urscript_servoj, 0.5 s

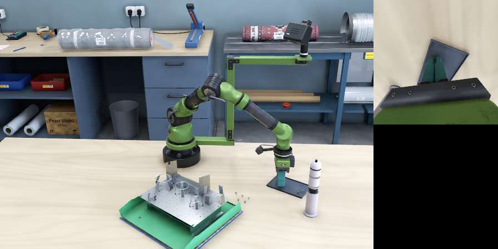R joints -37 47 39 94 -52 61 -16, 200 419 22, 0 0 -100, -100 1 0, 6. Camera 1553 246 907, -90 -13 -42, -12 99 -4
servoj([-0.6458, 0.8189, 0.6814, 1.6390, -0.9068, 1.0649, -0.2823])
rq_move(239)

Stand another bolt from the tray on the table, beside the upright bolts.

servoj([-0.6963, 0.7779, 0.6008, 1.6413, -0.8121, 1.0416, 0.1337])
rq_move(255)
